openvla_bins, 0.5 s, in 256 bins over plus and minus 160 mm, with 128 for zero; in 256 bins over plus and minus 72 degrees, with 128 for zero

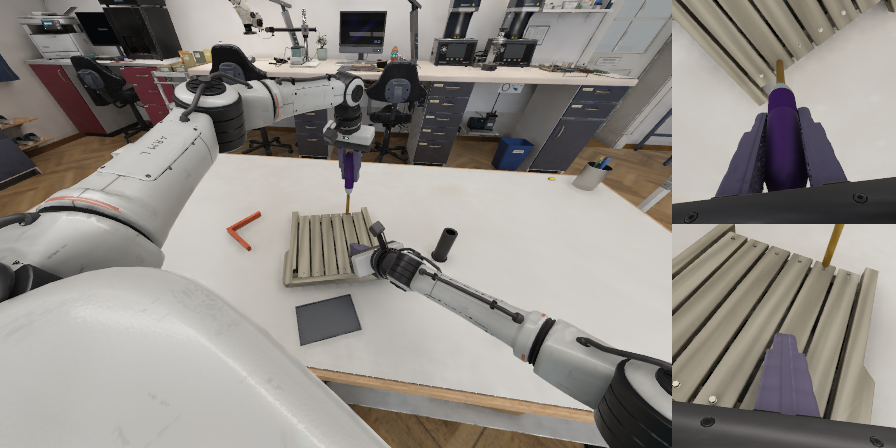R 56 71 677, -31 -8 95, 92 -25 28, 0. L 46 -154 712, 8 57 82, -92 -27 28, 30. Base. Head 38 42. Camera 1310, 0 -74 -67

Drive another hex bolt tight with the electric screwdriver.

128 128 128 128 128 128 2 128 132 131 128 128 128 40 128 128 128 128 128
